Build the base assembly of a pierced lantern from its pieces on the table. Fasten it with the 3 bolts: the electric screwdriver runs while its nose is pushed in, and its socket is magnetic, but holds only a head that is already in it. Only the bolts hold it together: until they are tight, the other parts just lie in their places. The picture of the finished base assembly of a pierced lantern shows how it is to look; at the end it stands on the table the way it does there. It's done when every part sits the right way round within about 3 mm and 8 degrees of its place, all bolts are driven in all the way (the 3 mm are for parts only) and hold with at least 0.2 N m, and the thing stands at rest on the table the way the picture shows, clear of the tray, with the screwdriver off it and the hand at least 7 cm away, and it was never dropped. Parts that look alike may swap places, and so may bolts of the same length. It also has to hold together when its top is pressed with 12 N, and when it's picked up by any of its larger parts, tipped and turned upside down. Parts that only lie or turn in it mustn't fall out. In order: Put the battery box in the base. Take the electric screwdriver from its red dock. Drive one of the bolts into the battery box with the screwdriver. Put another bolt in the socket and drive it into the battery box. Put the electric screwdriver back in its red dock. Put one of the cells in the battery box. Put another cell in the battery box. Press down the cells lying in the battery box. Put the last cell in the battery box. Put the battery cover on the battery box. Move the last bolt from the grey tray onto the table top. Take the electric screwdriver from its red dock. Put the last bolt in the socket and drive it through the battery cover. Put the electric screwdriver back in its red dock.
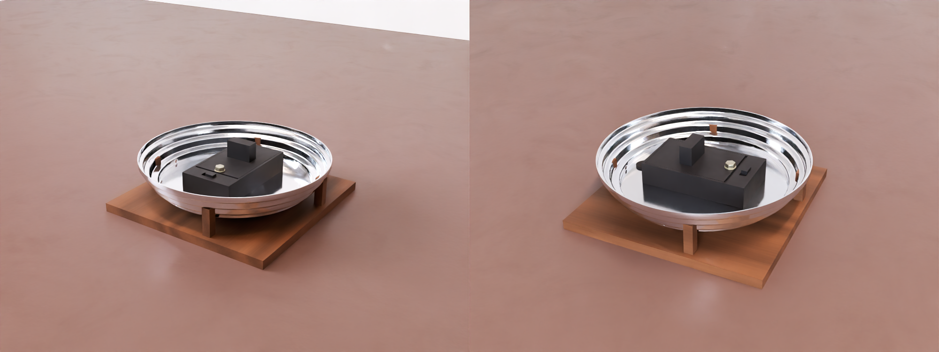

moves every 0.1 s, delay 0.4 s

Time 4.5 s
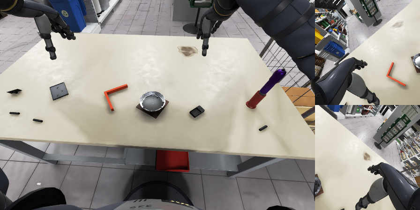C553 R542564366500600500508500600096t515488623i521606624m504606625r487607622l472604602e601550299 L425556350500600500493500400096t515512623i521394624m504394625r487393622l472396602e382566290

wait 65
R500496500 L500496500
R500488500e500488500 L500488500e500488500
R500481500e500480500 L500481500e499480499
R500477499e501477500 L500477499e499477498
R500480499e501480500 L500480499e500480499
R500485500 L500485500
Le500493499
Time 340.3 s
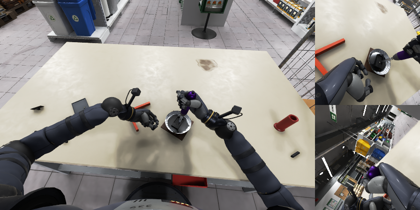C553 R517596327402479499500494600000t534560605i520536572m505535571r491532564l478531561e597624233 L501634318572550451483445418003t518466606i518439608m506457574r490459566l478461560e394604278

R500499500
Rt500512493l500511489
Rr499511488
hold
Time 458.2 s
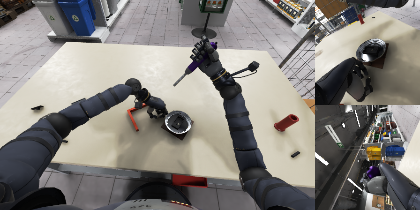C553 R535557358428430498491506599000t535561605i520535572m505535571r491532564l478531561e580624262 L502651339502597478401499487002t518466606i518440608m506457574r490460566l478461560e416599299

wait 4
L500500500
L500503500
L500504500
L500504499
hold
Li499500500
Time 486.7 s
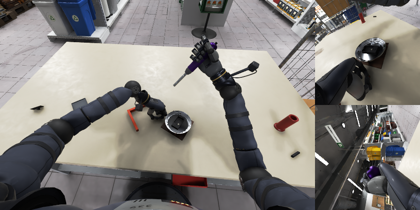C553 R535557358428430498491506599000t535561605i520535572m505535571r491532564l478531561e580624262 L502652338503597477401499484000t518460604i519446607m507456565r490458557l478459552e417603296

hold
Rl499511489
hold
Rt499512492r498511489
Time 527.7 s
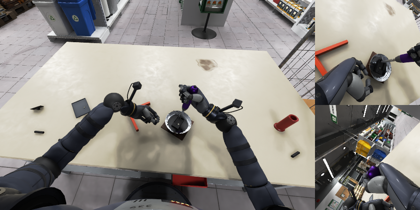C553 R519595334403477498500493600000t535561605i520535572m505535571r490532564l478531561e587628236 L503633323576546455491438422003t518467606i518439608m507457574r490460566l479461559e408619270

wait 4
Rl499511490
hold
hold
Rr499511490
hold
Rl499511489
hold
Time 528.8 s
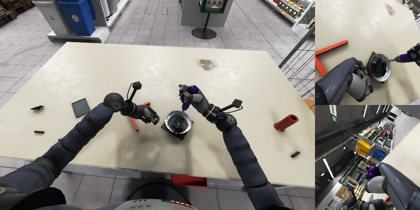C553 R519595334403477498500493600000t535561605i520535572m505535571r491532564l478531561e587628236 L503633323576546455491438422003t518467606i518439608m507457574r490460566l479461559e408619270

hold
hold
hold
hold
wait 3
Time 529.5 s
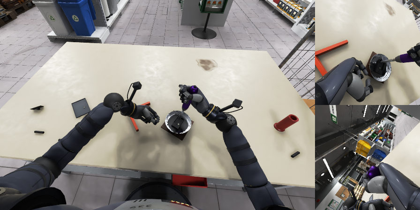C553 R519595334403477498500493600000t535561605i520535572m505535571r491532564l478531561e587628236 L503633323576546455491438422003t518467606i518439608m507457574r490460566l479461559e408619270

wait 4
Rr499511489
hold
hold
hold
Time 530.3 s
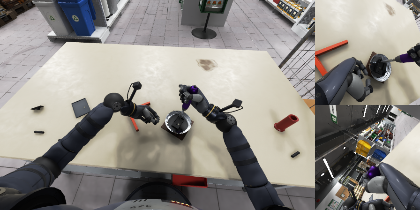C553 R519595334403477498500493600000t535561605i520535572m505535571r491532564l478531561e587628236 L503633323576546455491438422003t518467606i518439608m507457574r490460566l479461559e408619270

hold
hold
hold
hold
Rl499511488
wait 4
Rm501507483l500511489
hold
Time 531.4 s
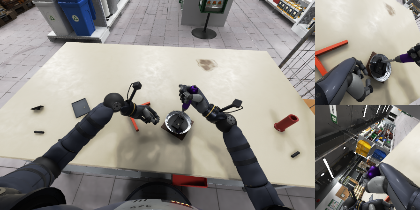C553 R519595334403477498500493600000t535561605i520535572m505535571r491532564l478531560e587628236 L503633323576546455491438422003t518467606i518439608m507457574r490460566l479461559e408619270

hold
Rr499511490
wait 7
Rl499511489
hold
Rt498512493
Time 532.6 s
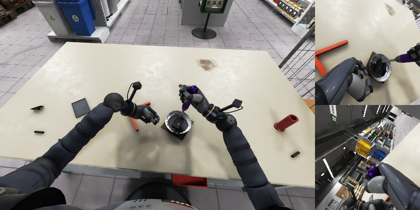C553 R519595334403477498500493600000t535561605i520535572m506535571r491532564l478531560e587628236 L503633323576546455491438422003t518467606i518439608m507457574r490460566l479461559e408619270

hold
Rm500507482
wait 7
Rt499512492
hold
hold
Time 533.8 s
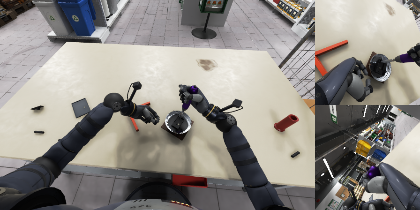C553 R519595334403477498500493600000t535561605i520535572m505535571r491532564l478531560e587628236 L503633323576546455491438422003t518467606i518439608m507457574r490460566l479461559e408619270

hold
hold
Rt499511493
hold
Rt499511494
hold
Rl500512490
hold
hold
Rl499511489
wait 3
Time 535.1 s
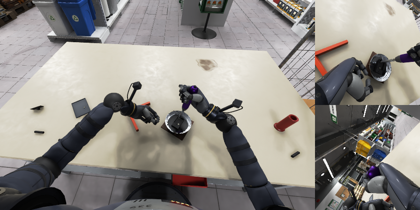C553 R519595334403477498500493600000t535561605i520535572m505535571r491532564l478531561e587628236 L503633323576546455491438422003t518467606i518439608m507457574r490460566l479461559e408619270

hold
hold
hold
hold
hold
hold
hold
Rl499511489
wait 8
Rt499512492
hold
hold
hold
Rt499511493
hold
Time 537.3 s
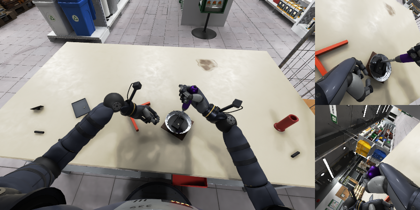C553 R519595334403477498500493600000t535561604i520535572m505535571r491532564l478531561e587628236 L503633323576546455491438422003t518467606i518439608m507457574r490460566l479461559e408619270

hold
Rt499511494
hold
hold
Rl499511488
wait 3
Rl499511489
hold
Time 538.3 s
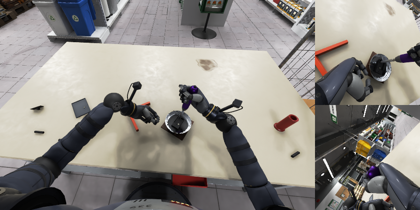C553 R519595334403477498500493600000t535561605i520535572m505535571r491532564l478531561e587628236 L503633323576546455491438422003t518467606i518439608m507457574r490460566l479461559e408619270

Rt498512493
R500501500
R500502500
R500502500499500499500
R500502500i501510482
hold
R500501500
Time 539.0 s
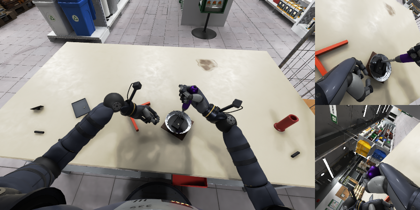C553 R519595334403477498500493600000t535561605i520535572m505535571r491532564l478531560e586629236 L503633323576546455491438422003t518467606i518439608m507457574r490460566l479461559e408619270

R500501500
R500501499
R500501500
hold
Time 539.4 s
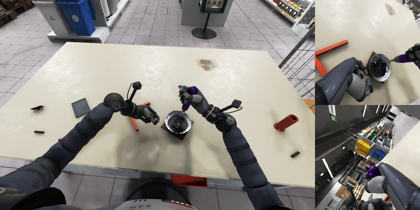C553 R519596334403478499500494600000t535561605i519535572m505535571r491532564l478531560e586628236 L503633323576546455491438422003t518467606i518439608m507457574r490460566l479461559e408619270

hold
R500502500
Rt499512493m501507483
R501501500
R502501500
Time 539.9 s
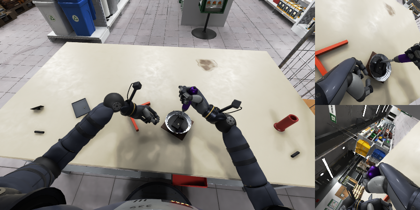C553 R519597335402478499500494600000t535561605i519535572m505535571r491532564l478531560e586629236 L503633323576546455491438422003t518467606i518439608m507457574r490460566l479461559e408619270

R501501500500500499500i502509482l500511489
R496502500500500497500t499512492
R492502500500500494500
R490503500500500493500
R489503500500500494500
R489504500500500494500
